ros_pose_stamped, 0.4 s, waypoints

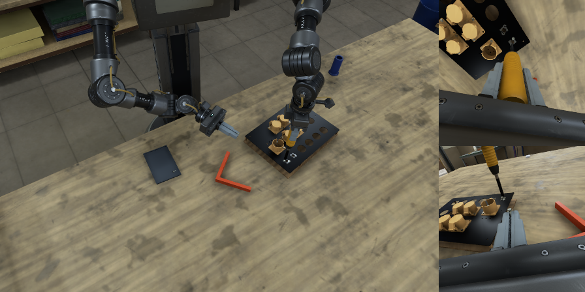R 545 63 104, 74 64 -18, 66 -76 0, 2. L 668 215 203, 0 0 -100, 91 -42 0, 30. Base. Camera 1242 -256 1047, -56 21 -80, 31 95 3
right_pose: {position: {x: 0.5447, y: 0.0626, z: 0.1035}, orientation: {x: -0.721, y: -0.268, z: -0.598, w: 0.225}}
right_gripper: {position: 0.0016}
left_pose: {position: {x: 0.6680, y: 0.2148, z: 0.2026}, orientation: {x: -0.844, y: -0.536, z: 0.000, w: 0.000}}
left_gripper: {position: 0.0302}
base: {forward: 0.0000, left: 0.0000, turn_left: 0.000}

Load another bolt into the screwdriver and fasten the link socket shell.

right_pose: {position: {x: 0.5436, y: 0.0623, z: 0.1038}, orientation: {x: -0.720, y: -0.267, z: -0.599, w: 0.225}}
right_gripper: {position: 0.0003}
left_pose: {position: {x: 0.6462, y: 0.1884, z: 0.2510}, orientation: {x: -0.844, y: -0.536, z: 0.000, w: 0.001}}
left_gripper: {position: 0.0000}
base: {forward: -0.0001, left: 0.0000, turn_left: 0.000}
